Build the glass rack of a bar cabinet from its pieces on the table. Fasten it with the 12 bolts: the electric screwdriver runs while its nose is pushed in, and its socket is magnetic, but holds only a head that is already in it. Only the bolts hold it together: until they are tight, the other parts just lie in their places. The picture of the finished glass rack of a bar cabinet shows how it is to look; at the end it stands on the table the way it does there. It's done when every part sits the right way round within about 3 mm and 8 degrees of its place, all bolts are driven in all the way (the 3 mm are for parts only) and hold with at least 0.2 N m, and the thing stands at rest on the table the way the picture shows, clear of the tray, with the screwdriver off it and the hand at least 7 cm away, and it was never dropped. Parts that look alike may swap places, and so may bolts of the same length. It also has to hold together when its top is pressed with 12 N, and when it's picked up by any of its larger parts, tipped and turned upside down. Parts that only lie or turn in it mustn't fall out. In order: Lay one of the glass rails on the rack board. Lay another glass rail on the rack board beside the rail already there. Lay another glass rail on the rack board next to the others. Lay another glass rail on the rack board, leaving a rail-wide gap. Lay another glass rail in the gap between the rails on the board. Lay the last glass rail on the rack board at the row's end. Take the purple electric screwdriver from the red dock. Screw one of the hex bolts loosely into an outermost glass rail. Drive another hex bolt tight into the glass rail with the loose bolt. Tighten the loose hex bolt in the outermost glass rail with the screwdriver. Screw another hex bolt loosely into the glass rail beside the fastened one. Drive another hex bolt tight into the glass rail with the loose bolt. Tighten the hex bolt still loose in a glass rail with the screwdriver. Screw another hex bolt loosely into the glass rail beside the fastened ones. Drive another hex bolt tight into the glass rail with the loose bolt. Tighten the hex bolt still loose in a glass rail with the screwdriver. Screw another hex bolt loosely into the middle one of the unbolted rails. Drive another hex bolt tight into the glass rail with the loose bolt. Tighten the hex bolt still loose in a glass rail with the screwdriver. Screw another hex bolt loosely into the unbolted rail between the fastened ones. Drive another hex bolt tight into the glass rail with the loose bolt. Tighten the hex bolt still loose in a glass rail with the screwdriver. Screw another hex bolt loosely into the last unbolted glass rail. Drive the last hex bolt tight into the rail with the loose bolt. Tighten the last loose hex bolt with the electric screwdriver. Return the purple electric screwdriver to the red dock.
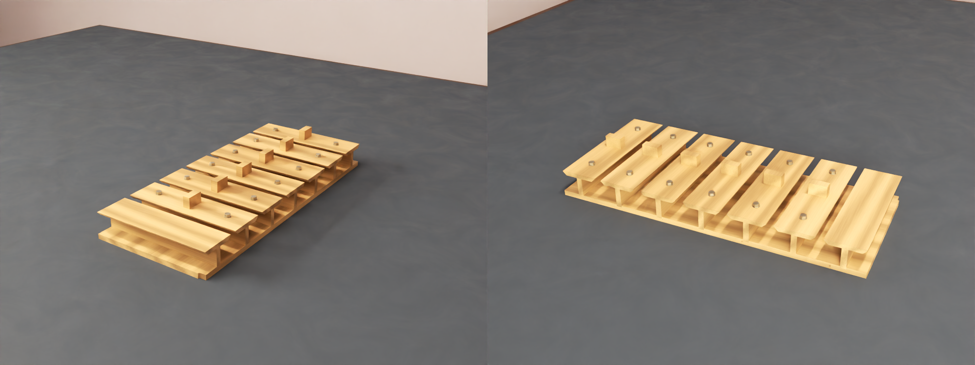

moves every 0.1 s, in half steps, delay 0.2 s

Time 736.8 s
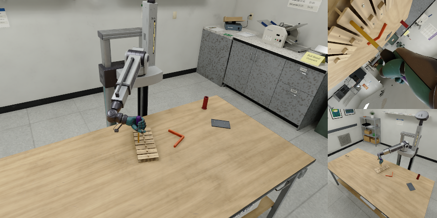C533 R485722526573511433564523573000t536565602i519531574m505529574r492526568l480528567e436699563

hold
hold
hold
hold
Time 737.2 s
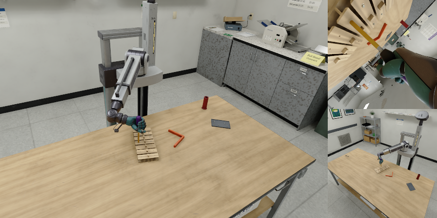C533 R485722526573511433564523573000t536565602i519531574m505529574r492526568l480528567e436699563

Rl502501485
hold
Rt498502498
hold
